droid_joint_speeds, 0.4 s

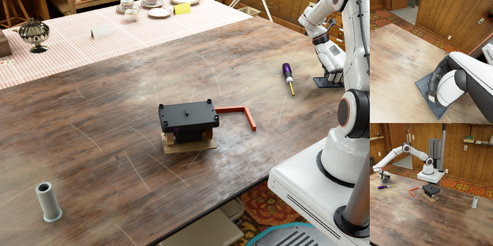R joints 39 49 76 -59 97 128, 433 -478 -2, 1 -19 -98, -100 3 -1, 0, tips 25 58 153, 27 75 155, 9 63 92, -14 59 82, -31 58 75. Torso joints 428. Camera -271 785 766, 66 -46 -60, -58 -82 0

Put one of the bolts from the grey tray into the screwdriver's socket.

[0.00, -0.03, 0.00, -0.01, 0.03, -0.03, 1.00, 0.000, 0.000, 0.000, 0.000, 0.000, 0.000, 0.000, 0.000, 0.000, 0.000, 0.000, 0.003, 0.000, 0.000, 0.000, 0.000]
